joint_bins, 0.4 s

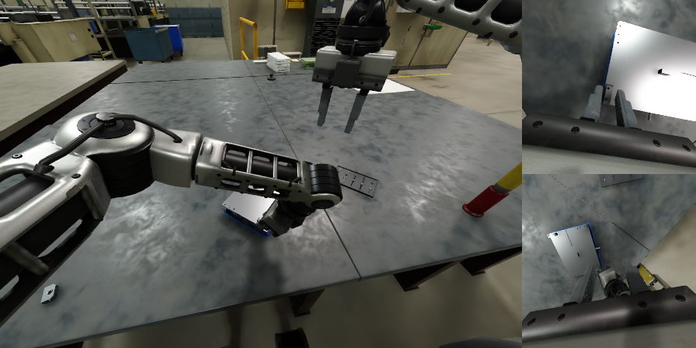R joints 114 48 -90 98 -72 105 95, 429 -223 292, 0 0 -100, -67 -74 0, 44. L joints 90 -15 -107 84 76 -98 -32, 379 -71 64, 34 37 -87, 74 -67 0, 22. Torso joints 342. Base. Head -10 42. Camera 122 -15 461, 73 -13 -67, -18 -98 0

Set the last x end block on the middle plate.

131 126 129 125 130 131 128 103 152 139 144 147 152 114 129 63 122 128 128 128 128 128
